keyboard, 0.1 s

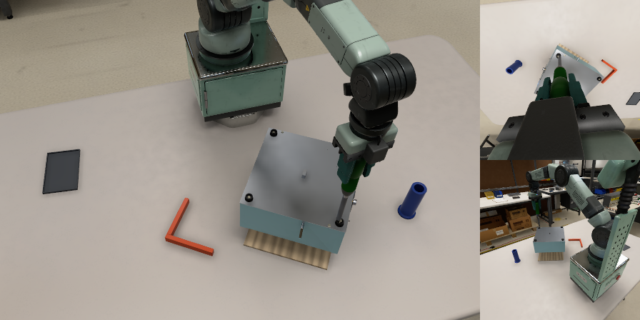R 218 700 528, 0 100 -1, -93 0 -38, 34. Camera 1085, 0 78 62, 100 0 0

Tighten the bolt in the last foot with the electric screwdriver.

> a4 r2 w2 e5 x34
